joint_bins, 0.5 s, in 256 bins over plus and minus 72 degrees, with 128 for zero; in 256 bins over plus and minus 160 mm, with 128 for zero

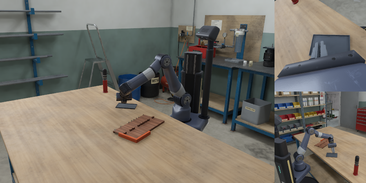R joints 32 37 77 -45 88 121, 345 -363 42, -59 -46 -66, -61 79 0, 6. Torso joints 247. Base. Camera 1806 550 660, -84 -46 -30, -48 88 0

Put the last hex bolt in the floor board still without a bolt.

125 131 96 166 146 105 9 128 128 128 128
